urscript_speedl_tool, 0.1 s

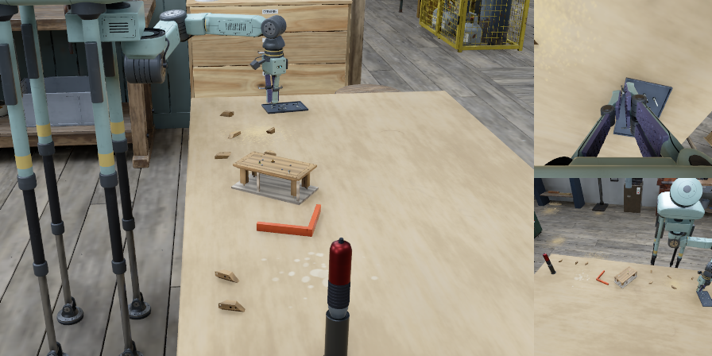R 22 702 2251, 0 100 0, -44 0 90, 6. Base. Camera 760, 0 41 91, 100 0 0

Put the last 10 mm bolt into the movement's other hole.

speedl(in_tool([0.110, -0.161, -0.086, -0.01, -0.01, -0.47]), a=5)
rq_move(246)
set_base([0.000, 0.000, 0.00])
